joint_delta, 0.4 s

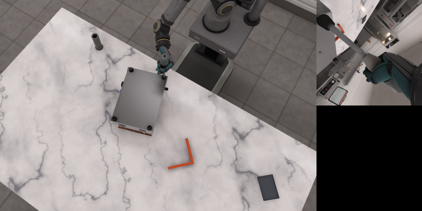R joints 41 20 14 121 106 69 132, 547 -54 1054, 100 0 -9, 0 100 6, 0, tips 11 38 100, 18 36 101, 3 25 94. Torso joints 538. Base. Camera 965 206 2072, -27 -17 -95, -54 84 0

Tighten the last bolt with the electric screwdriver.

R500506500501504504489500t505513495i496486492m499497497
